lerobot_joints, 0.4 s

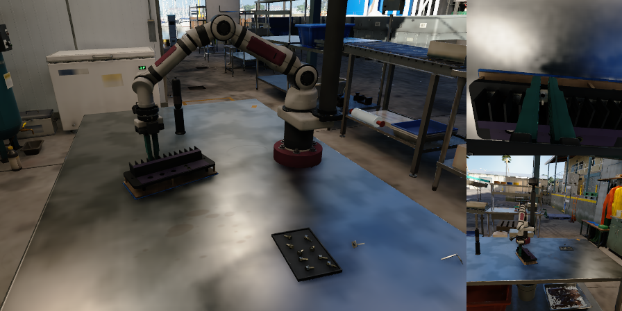R joints 5 54 74 -17 61 -128, 497 -42 52, 0 0 -100, -96 -30 0, 10. Camera 518 965 480, -25 -88 -40, -96 29 -2
{"j1.pos": 4.7, "j2.pos": 53.6, "j3.pos": 74.2, "j4.pos": -16.6, "j5.pos": 61.1, "j6.pos": -128.4, "grip.pos": 12}

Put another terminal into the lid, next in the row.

{"j1.pos": 4.6, "j2.pos": 53.6, "j3.pos": 74.5, "j4.pos": -16.5, "j5.pos": 60.8, "j6.pos": -128.2, "grip.pos": 9}
